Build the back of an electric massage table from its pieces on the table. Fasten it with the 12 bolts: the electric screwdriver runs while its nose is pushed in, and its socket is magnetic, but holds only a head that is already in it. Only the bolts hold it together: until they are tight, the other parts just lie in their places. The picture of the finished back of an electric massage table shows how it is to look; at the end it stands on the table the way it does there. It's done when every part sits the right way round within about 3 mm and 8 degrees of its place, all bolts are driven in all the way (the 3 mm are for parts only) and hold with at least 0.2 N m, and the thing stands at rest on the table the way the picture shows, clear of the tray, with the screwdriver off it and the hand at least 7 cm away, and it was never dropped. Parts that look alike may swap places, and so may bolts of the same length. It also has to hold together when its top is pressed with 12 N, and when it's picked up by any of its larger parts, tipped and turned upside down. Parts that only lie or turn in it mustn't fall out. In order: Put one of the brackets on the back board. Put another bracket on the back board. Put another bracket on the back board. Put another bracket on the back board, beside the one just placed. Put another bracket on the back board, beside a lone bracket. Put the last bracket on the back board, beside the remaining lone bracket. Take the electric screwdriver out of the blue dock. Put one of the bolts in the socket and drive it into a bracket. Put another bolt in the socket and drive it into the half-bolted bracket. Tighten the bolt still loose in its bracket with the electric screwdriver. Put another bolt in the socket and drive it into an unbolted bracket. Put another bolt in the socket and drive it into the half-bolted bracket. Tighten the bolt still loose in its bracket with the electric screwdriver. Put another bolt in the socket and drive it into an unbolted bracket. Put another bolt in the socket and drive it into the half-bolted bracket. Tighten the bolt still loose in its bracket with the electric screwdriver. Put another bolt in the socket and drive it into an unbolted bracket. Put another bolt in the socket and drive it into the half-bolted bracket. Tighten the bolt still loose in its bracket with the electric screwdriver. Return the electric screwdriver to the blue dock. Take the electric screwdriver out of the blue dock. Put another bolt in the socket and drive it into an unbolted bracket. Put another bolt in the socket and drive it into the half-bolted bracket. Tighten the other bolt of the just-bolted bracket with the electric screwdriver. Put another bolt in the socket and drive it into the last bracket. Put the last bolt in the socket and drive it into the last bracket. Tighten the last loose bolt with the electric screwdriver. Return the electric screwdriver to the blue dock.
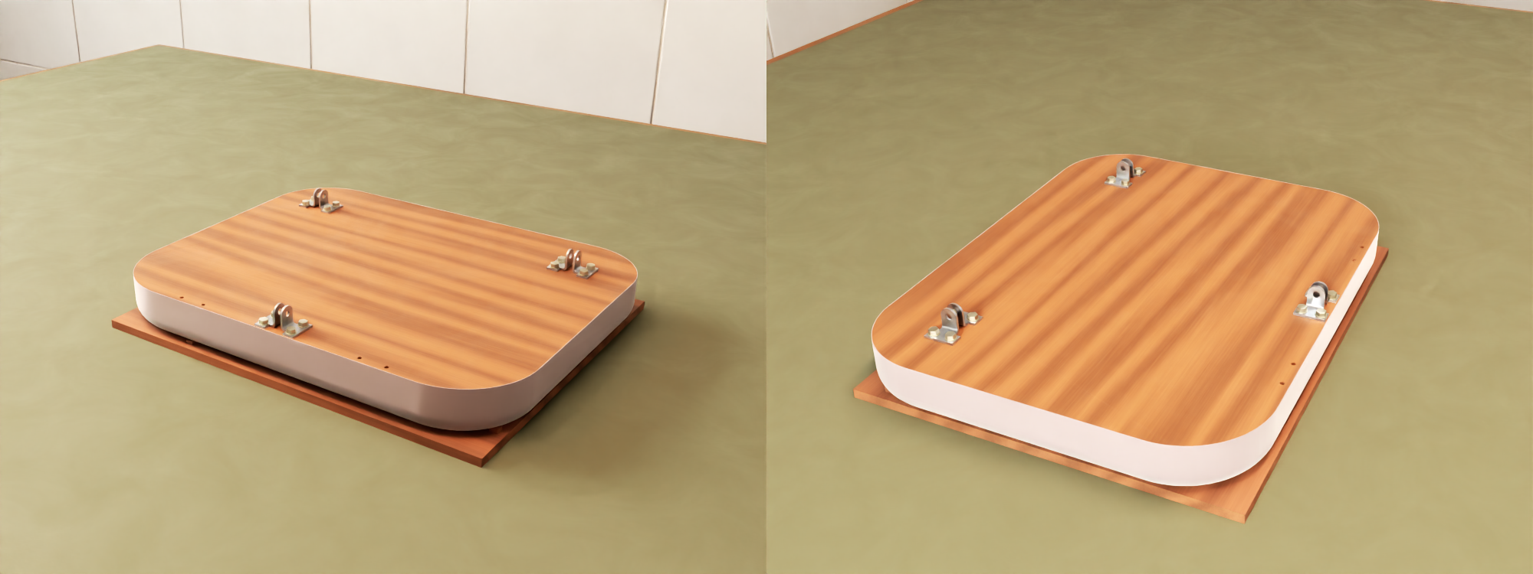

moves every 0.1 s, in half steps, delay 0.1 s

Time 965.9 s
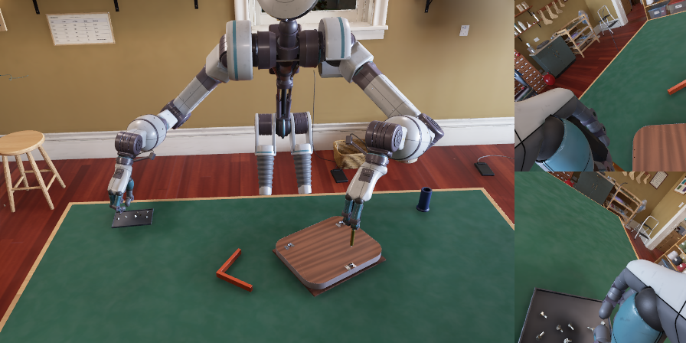C532 R365751585499600497465497407002t524542633i527575635m509554592e400714721 L569705500498600501547500588022t524463653i534421654m508420654e650689606

R485514506 L514560498499496498500
L506542498
R500500500501502502500 L502520499
R500500500
